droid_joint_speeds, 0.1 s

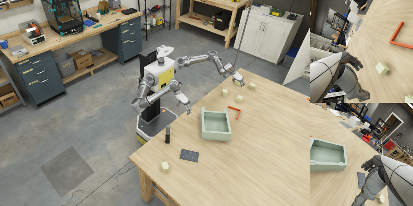R joints 74 74 -31 104 -102 98 -137, 576 -277 311, 0 0 -100, 100 0 0, 104, tips 9 -10 133, 25 112 135, 7 113 135, -11 113 131. L joints 60 79 -49 111 51 -86 40, 665 481 189, -4 43 -90, -100 -8 1, 73, tips 11 -7 134, 26 -96 136, 6 -97 135, -11 -43 71. Torso joints 551. Base. Camera 1325 -1341 1554, -53 51 -68, 71 71 -1

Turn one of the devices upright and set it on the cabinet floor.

[0.00, 0.00, 0.00, 0.00, 0.00, 0.00, 0.00, 0.00, 0.000, 0.000, 0.000, 0.000, 0.000, 0.000, 0.000, 0.000, 0.000, 0.000, 0.000, 0.000, -0.13, -0.01, -0.18, -0.40, -0.39, 0.22, -0.30, 0.24, 0.000, 0.000, 0.000, 0.000, 0.000, 0.000, -0.010, 0.001, -0.001, 0.000, 0.000, 0.000, 0.000, 0.000, 0.000, 0.00]
